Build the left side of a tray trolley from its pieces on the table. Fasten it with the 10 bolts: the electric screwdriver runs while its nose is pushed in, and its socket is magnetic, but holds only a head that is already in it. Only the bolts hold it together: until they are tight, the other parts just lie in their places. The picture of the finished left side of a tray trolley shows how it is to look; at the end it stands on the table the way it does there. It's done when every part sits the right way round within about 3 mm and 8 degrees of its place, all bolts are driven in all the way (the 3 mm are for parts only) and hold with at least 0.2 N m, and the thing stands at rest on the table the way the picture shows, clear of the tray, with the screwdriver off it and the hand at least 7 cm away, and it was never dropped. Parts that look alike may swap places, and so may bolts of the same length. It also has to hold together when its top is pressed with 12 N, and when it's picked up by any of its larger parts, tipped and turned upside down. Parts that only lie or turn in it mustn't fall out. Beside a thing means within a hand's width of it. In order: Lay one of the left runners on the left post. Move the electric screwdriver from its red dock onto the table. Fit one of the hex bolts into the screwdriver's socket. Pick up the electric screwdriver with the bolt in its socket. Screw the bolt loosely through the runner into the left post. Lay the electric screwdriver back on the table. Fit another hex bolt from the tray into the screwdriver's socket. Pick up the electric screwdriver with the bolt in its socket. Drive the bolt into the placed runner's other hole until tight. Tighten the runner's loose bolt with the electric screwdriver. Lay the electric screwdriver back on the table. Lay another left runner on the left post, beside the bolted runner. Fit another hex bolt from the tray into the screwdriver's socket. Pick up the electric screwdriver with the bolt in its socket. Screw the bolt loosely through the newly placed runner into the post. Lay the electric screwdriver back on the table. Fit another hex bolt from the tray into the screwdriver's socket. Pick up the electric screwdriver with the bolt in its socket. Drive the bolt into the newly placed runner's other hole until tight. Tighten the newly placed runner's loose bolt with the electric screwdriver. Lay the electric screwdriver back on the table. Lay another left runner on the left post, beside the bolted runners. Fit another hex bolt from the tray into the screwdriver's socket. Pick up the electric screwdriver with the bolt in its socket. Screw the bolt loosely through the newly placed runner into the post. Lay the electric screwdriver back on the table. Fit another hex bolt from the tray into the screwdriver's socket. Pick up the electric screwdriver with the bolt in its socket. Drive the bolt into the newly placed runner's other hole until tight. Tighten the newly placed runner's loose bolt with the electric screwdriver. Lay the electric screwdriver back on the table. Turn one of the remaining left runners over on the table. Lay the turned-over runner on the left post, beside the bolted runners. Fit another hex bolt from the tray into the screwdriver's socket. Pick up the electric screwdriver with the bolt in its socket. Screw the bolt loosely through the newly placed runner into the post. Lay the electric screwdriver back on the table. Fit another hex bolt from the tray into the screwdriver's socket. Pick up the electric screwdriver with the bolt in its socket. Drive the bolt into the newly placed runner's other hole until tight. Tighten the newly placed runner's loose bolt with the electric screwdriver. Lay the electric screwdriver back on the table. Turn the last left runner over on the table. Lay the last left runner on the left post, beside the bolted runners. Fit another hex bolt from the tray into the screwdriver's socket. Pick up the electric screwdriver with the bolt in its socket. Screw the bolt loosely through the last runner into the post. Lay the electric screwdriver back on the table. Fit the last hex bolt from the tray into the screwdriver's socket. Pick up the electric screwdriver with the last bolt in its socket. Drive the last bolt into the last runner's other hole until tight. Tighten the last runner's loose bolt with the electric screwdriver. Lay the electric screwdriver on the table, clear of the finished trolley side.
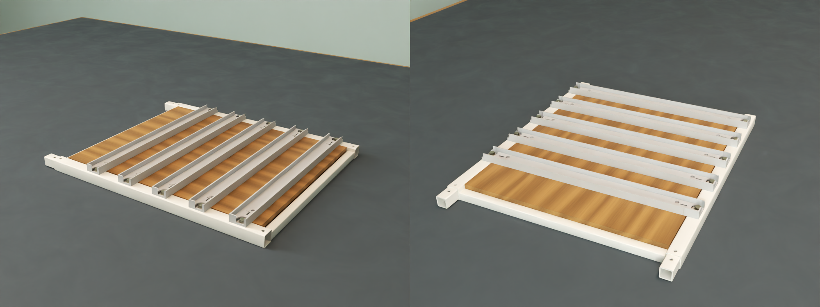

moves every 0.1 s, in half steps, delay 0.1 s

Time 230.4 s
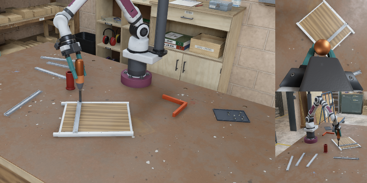C527 R445635541536588469434500425037

R497492492507500498500
R486498474521500492500
R480502460529500489500
R480504457529500486500
R481508455528502488500
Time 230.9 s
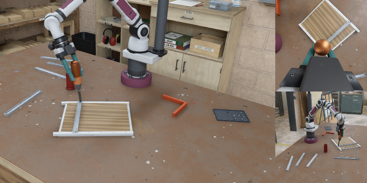C527 R442635535544589489436523426037

R482510458528502488500
R485506467521504489500
R491498481
R498492493
hold
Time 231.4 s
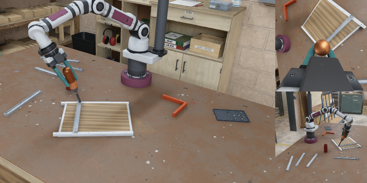C527 R439636528550586503437539432037

R500496500
hold
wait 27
R500492500
R501482499501500499500
R518484498504504498500
